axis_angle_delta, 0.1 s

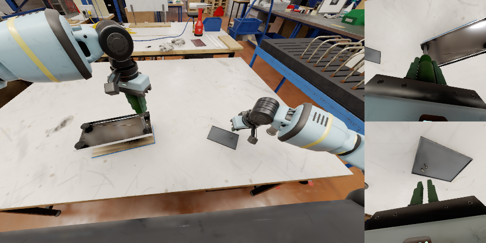R 537 -297 62, 36 1 -93, -4 100 0, 12. L 531 125 242, -1 -1 -100, 40 92 -1, 31. Base. Camera 194 -6 541, 65 -5 -76, -8 -100 0

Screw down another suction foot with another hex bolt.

right position: 0.0 0.0 0.0
left position: -0.1 0.1 0.0; rotation: 0.94 0.16 -0.31 0.1; gripper: 0.1
base: 0.0 0.0 0.0
